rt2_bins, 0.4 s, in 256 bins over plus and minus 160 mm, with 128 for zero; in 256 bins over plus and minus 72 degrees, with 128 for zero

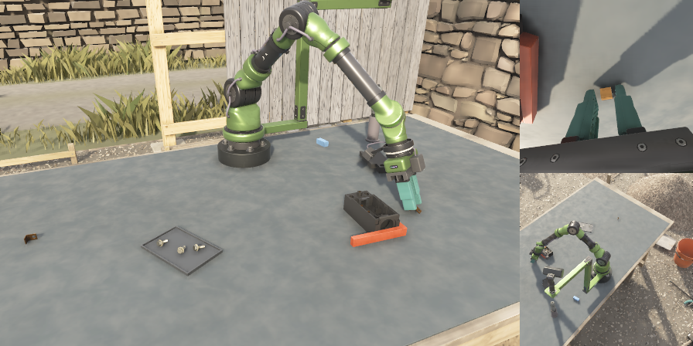R 473 261 21, 33 18 -93, -49 87 -1, 25. Camera 1104 -386 493, -84 33 -43, 37 93 -1

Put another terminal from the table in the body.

0 128 128 126 128 128 128 255
